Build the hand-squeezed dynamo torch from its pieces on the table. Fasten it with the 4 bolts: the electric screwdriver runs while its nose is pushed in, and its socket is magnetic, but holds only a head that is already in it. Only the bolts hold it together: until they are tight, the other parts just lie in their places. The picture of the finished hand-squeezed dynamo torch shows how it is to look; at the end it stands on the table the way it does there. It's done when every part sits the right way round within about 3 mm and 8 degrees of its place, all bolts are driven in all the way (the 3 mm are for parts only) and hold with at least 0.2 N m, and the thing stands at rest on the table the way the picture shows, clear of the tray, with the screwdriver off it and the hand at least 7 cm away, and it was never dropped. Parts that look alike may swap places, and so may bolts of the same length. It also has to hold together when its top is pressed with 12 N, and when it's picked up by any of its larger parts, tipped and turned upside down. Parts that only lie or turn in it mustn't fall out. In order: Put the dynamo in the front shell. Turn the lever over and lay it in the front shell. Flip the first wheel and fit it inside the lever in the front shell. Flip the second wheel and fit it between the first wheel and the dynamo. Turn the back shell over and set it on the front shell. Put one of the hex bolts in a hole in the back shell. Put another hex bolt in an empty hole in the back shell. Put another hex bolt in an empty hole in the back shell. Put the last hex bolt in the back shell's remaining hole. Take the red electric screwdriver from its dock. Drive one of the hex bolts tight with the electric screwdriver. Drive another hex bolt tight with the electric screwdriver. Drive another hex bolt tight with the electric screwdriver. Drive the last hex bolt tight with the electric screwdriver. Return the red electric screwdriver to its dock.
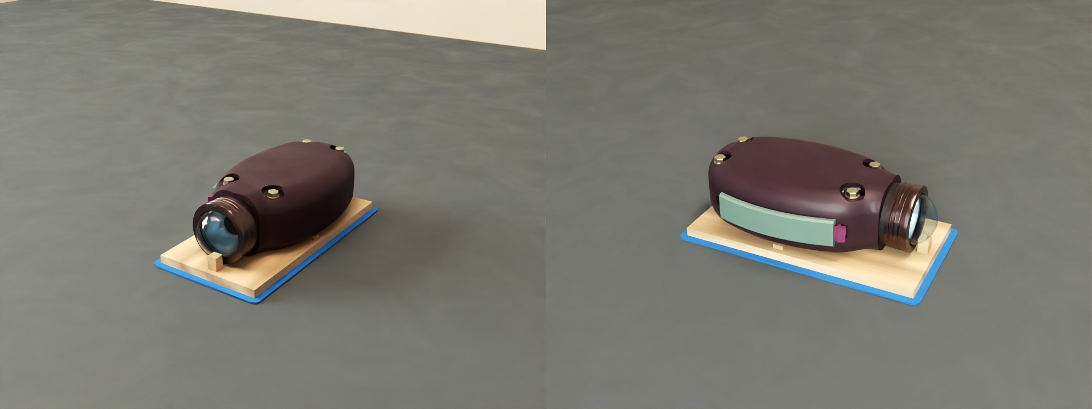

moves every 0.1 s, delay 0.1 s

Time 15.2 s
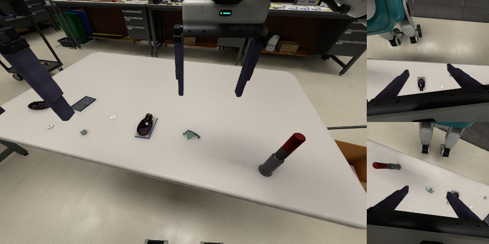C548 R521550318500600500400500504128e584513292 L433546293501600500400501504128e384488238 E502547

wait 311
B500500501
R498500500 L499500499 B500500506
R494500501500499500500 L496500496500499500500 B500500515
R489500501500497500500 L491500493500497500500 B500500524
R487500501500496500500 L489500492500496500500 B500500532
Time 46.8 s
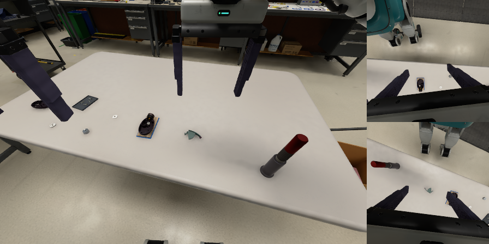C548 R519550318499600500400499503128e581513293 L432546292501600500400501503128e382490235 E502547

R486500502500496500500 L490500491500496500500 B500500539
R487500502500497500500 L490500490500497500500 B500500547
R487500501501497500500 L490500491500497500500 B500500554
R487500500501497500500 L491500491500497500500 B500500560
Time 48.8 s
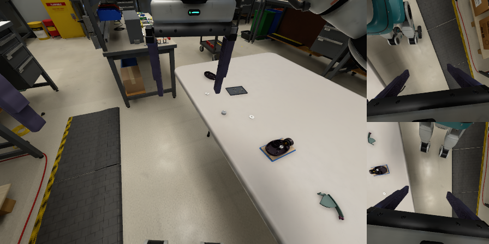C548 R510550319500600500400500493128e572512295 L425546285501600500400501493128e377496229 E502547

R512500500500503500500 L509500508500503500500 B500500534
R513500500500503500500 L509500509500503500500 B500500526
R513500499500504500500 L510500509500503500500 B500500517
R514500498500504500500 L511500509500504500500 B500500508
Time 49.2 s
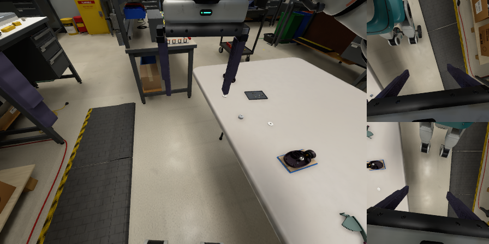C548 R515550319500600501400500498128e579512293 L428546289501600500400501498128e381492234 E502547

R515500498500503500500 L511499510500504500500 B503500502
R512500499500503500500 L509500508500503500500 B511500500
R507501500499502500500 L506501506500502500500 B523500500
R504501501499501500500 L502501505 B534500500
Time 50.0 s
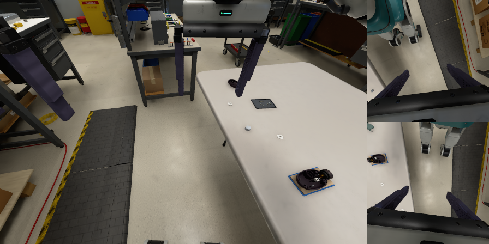C548 R521550318500600501400500504128e584513295 L433546293501600500400501504128e384488242 E502547

R500501501 B563500500
B564500500
B562500500
B558500500
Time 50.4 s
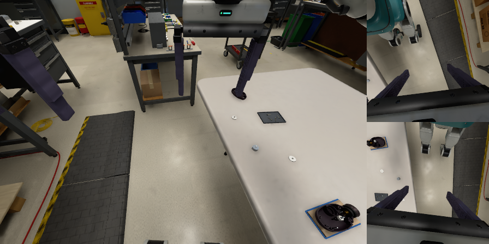C548 R521550318500600501400500504128e584513295 L433546293501600499400501504128e384488241 E502547

B552500500
B545500500
B536500499
B525500499
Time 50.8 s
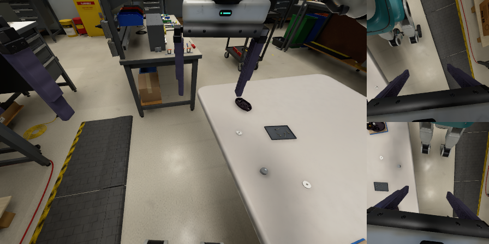C548 R521550318500600500400500504128e584513293 L433546293501600499400501504128e384488240 E502547

B514500500
B504500500
R501499498 L501499499 B499500495
R504499498500501500500 L504499502501501500500 B499500488
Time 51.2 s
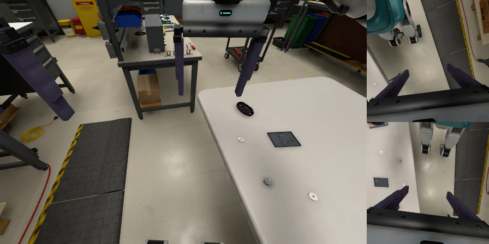C548 R521550318500600500400500504128e584513291 L433546293501600499400501504128e384488238 E502547

R509500499500503500500 L508500506500503500500 B500500481
R512501500500503500500 L509501508500503500500 B501500474
R512500498500503500500 L509500507500503500500 B501500468
R511500497500503500500 L509500506500503500500 B501500461
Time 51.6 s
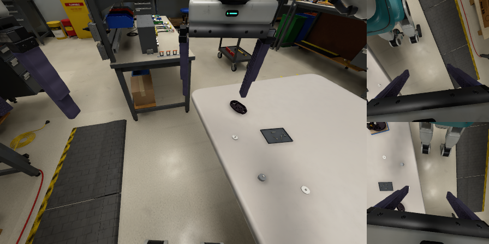C548 R525550317500600501400500507128e589513289 L436546295501600500400501507128e387486243 E502547

R511500498500503500500 L509500507500503500500 B500500455
R511500498500503500500 L509500507500503500500 B500500450
R510500497500502500500 L508500506500502500500 B500500445
R509500498500502500500 L508500505501502500500 B500500439
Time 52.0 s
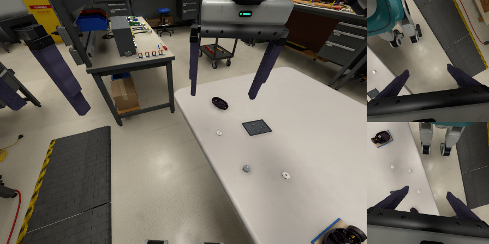C548 R530550316500600501401500512128e594514287 L440546298501600499401501512128e391483247 E502547

R509500498500503500500 L508500505501503500500 B500500434
R508500497 L507500504 B500500431
R507500498499502500500 L506500504500502499500 B500500428
R506499499 L505500503 B500500425
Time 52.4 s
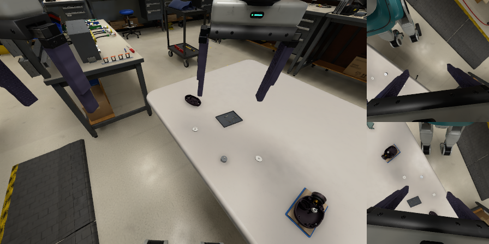C548 R533550315500600501401499515128e598515285 L443546301500600500401500515128e393482250 E502547

R505500499500501500500 L505500503500501500500 B500500422
R505500498500501500500 L505500503 B500500420
R504500498500501500500 L504500502500501500500 B500500419
R503500499500501500500 L502500501 B500500418
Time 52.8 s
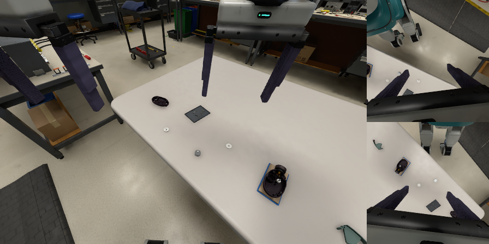C548 R536550314499600500402499517128e600515284 L445546302501600499401501517128e395481252 E502547

L501500501500501500500 B500500418
B500500418
B500500420
R499499500 L498500499 B500500422
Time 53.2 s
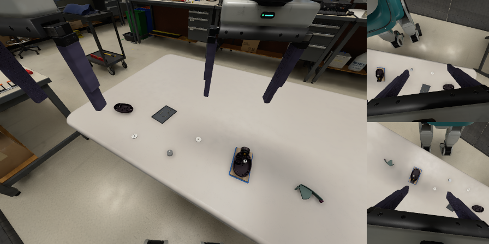C548 R536550314499600500402499518128e600515284 L446546302501600499402501518128e396481252 E502547

R498499500 L497500498501499500500 B500500424
R497500500500499499500 L497500498 B500500426
R496500501 L497500498500499500500 B500500430
R495500502500499500500 L496500497500499500500 B500500434
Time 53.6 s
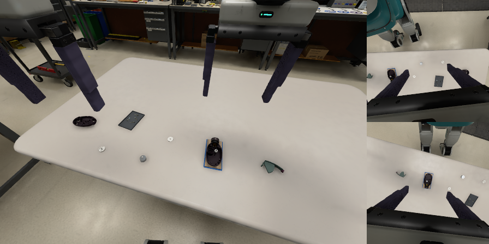C548 R535550314500600500401500517128e598515285 L445546302501600499401501517128e394482251 E502547

R494500502500498500500 L494500496500498500500 B500500438
R493500501500498500500 L494499496 B500500443
R492500502500498500500 L494500496500498499500 B500500448
R491500502500498500500 L493500496500498499500 B500500454
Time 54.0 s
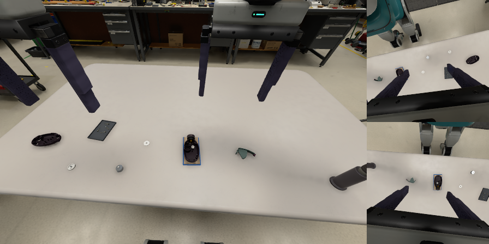C548 R532550315500600500401500515128e595515287 L442546300501600499401501515128e392483248 E502547

R491500502500497500500 L492500495500497500500 B500500460
R490500502500497500500 L491500494 B500500466
R490500503500498500500 L491500493500498500500 B500500473
R489500503501497500500 L491500493500497500500 B500500480
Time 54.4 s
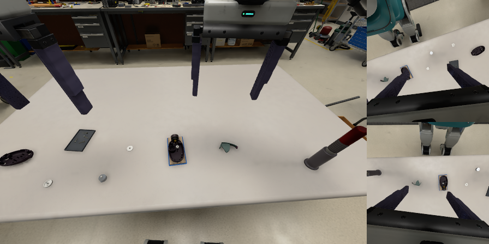C548 R528550316500600500401500511128e590514289 L439546298501600499401501511128e388485244 E502547

R489500502501497500500 L491500494500497500500 B500500486
R489500502500497500500 L491500493500497500500 B500500493
R489500502500497500500 L491500493500497500500
R490500501500498500500 L492500494500497500500
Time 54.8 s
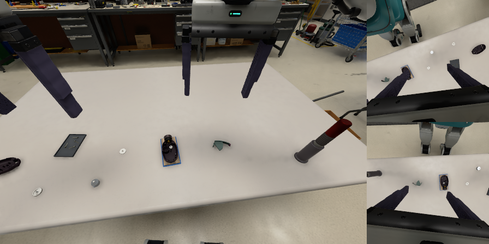C548 R523550317500600500400499506128e585514291 L435546295501600500400501506128e385487239 E502547

R494500501500498500500 L495500496
R498500501 L498500498
R499500500
hold
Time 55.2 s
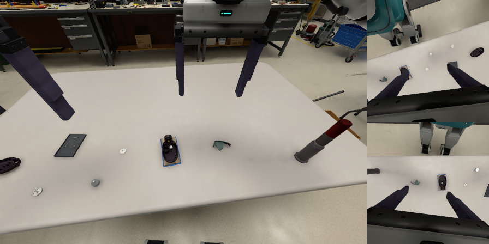C548 R521550318500600500400500504128e584513292 L433546293501600500400501504128e384489238 E502547

hold
hold
hold
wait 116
R501502497
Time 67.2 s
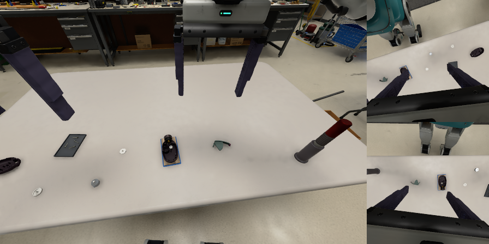C548 R521550318500600500400500504128e584513292 L433546293501600500400501504128e384488238 E502547

R503504492e508498497
R506508483e516494493
R509512474e523491489
R511514471e525488486
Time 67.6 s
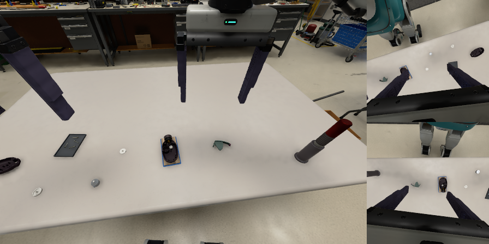C548 R524554310500600501400500504128e591511289 L433546293501600500400501504128e384488238 E502547

R511514472e523488486
R510514472
R510514470
R509513474
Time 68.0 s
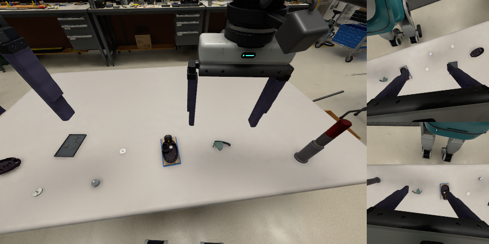C548 R528560297499600501400499504128e600509284 L433546293501600500400501504128e384488238 E502547

R507509482
R503504490
hold
R500500500
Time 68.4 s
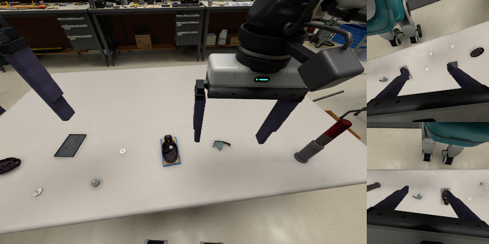C548 R530563292499600501400499504128e603511283 L433546293501600500400501504128e384488238 E502547

hold
hold
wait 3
L498500500500499500500
L496499500
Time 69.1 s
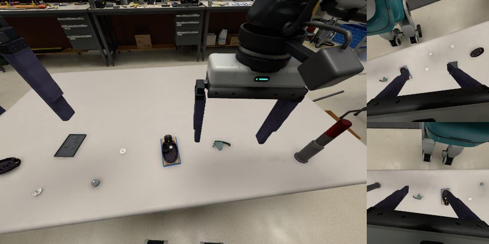C548 R530563292499600500400499504128e603511283 L433546293501600500400501504128e384489238 E502547

L494499499501498500500
L492499499502496500500e497502491
L490499498502495499500
L489498498501495499500e496503488
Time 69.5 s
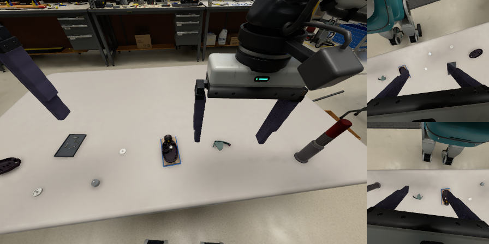C548 R530563292499600500400499504128e603511283 L430546293501600502400501500128e382490235 E502547

L487499498501494499500
L485498497502493499500e495505486
L484499496502493499500e494506484
L484500496502493498500e493509484
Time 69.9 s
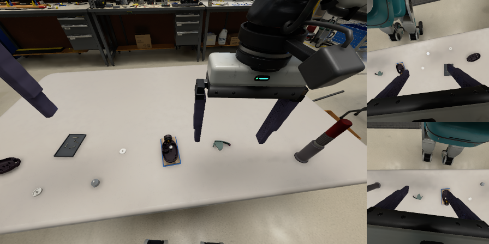C548 R530563292499600500400499504128e603511283 L424545292503600504401504490128e379493228 E502547

L484502495502492498500e492511484
L484502495502491497500e492513484
L484503494502492497500e492515484
L485505494501492496500e492516485
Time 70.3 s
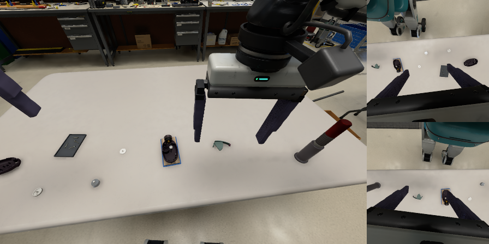C548 R530563292499600500400499504128e603511283 L417546289508599508403509478128e375499221 E502547

L487506495501493496500e492518487
L489507496501493496500e492520489
L491509496501494495500e493521490
L493510496501495495500
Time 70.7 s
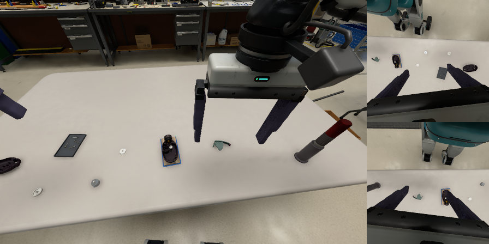C548 R530563292499600500400499504128e603511283 L412549287514598512407517468128e372509216 E502547

L496510497500495495500e493523496
L499510499500496495500e493523500
L502511501500498495500e494523503
Re500497499 L505511502500499496500e494523506
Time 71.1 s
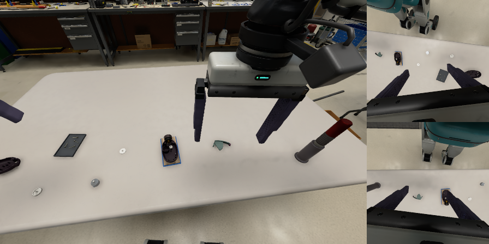C548 R530562292499600500400499504128e603511283 L410553287521597514411525462128e369519215 E502547

L506511503500499496500e495522509
L508509504500500497500e496520511
L511509504500501498500e497518514
L512507505500502499500e497516517
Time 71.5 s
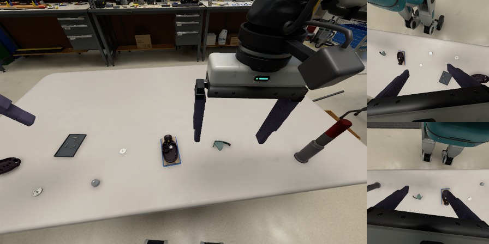C548 R530562292499600501400499504128e603510283 L414557288527595514413530461128e367528220 E502547

L512505506500503499500
L512505507500503500500e499509518
L512504507500503501500
L512502507501503503500e501504520
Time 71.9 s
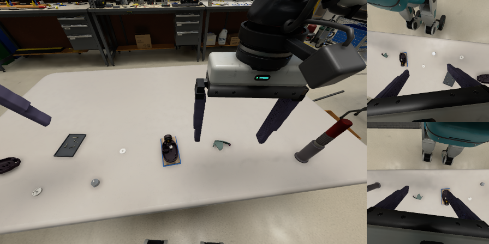C548 R530562292500600500400500504128e603510283 L419560291528595513411531465128e367532228 E502547

L511501506501503504500e501499518
L510500505501503504500e502497517
L508499506501503505500e502495516
Re500503499 L507498506501503505500e503492515
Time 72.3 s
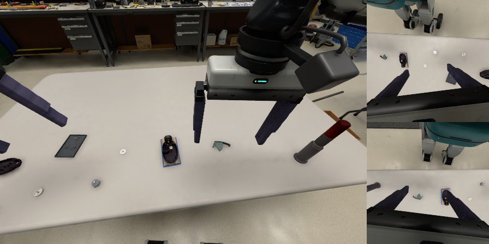C548 R530565292500600500400499504128e603510283 L424563293523597513408526470128e367534236 E502547

L506498505501502506500
L504491505502501507500e504485514
L503490505502501508500
L502495504502501507500e504485508
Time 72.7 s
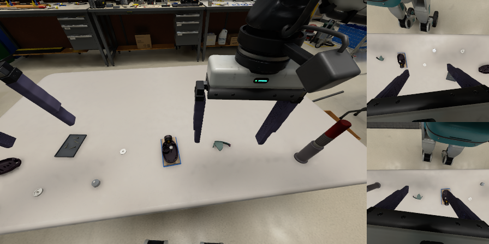C548 R530564292499600501400499504128e603511283 L426561296514598515406518473128e369529242 E502547

L500497503502501506500
L499494503502500506500e504487505
L499496502502499506500
L498496503502499505500e503490503
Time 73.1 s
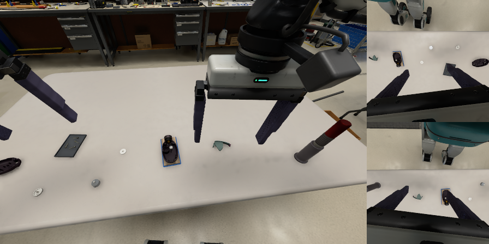C548 R530563292500600500400500504128e603510283 L426558297505598517404509473128e370522244 E502547

L498496502501500504500
L498496502501500504500
L498498501501499504500e502492501
L499498501
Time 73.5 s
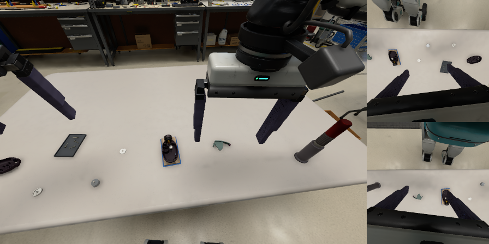C548 R530563292500600501400500504128e603510283 L425556298498598519404503473128e371519245 E502547

L499498500501500501500
L499499500
hold
hold
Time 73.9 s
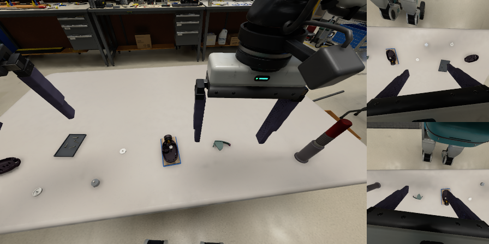C548 R530563292499600500400499504128e603510283 L424555298496598520404502472128e371518245 E502547

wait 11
L500501500500500501460
L500506499499500500460
L500514498499500500460
L500524498498500500500
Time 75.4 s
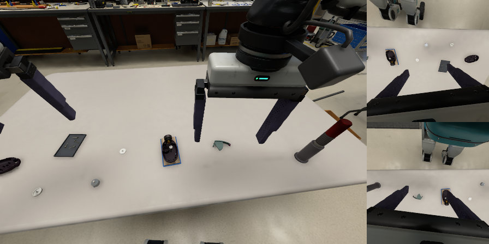C548 R530563292499600500400499504128e603510283 L424558298496598519404501472107e371519245 E502547

L500532496497500499460
L500538495496500499460
L500543495496500499500
L500543495496500499500
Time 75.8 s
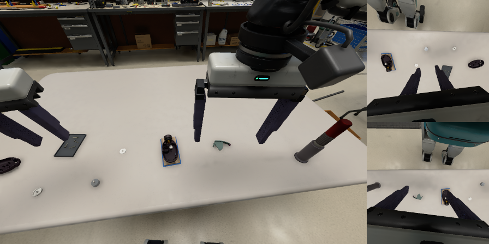C548 R530563292499600501400499504128e603510283 L424575296497599513404501472048e369525243 E502547

L500541495496500499500
L501541495496500499500e498507496
L501543494496500498500
L500542495496500499500
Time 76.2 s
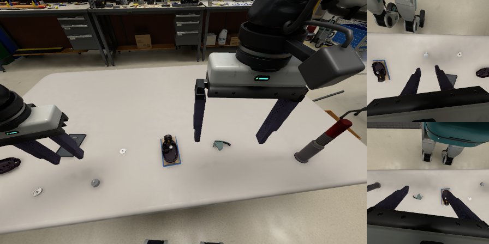C548 R530563292499600501400499504128e603510283 L425594293499600507404501472048e369529242 E502547

L500541495496500499500
L501539496497500499500
L501537496497500499500
L500531497
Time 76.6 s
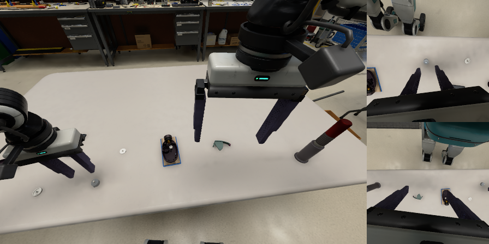C548 R530563292499600501400499504128e603510283 L425612291500600500404500472048e369532244 E502547

L499523498499500499500
L499515499
L500509500
L500504501
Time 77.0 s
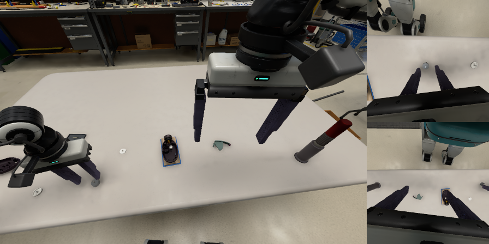C548 R530563292500600501400499504128e603510283 L425620291501600499404500472048e369534245 E502547

hold
hold
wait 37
L502502499500499500486e501496504
L506507497
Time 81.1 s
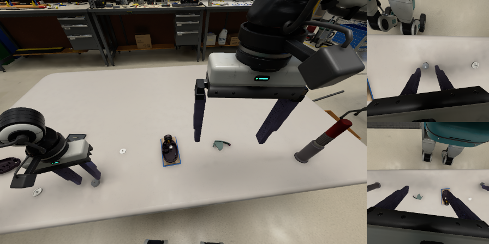C548 R530563292500600500400499504128e603510283 L425620291501600500404500472048e369533245 E502547

L507511497
L504512498
L501510500
L500507501
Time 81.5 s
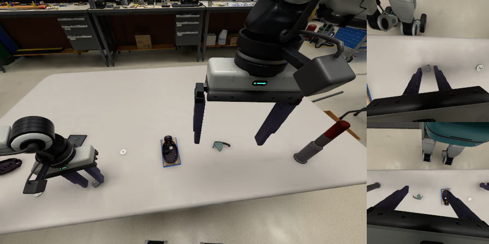C548 R530564292499600500400499504128e603511283 L427626290500600499404500471034e370535248 E502547

L500503501
L500501500
L500501499500500500466
hold
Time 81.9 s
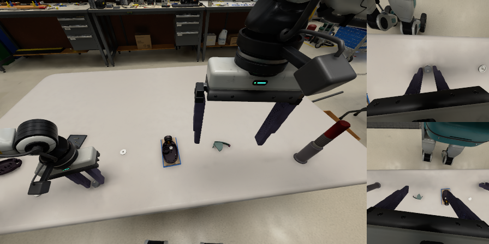C548 R530564292499600500400499504128e603511283 L427627290501600500404500471025e370535248 E502547

hold
hold
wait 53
L500498500
L500495500
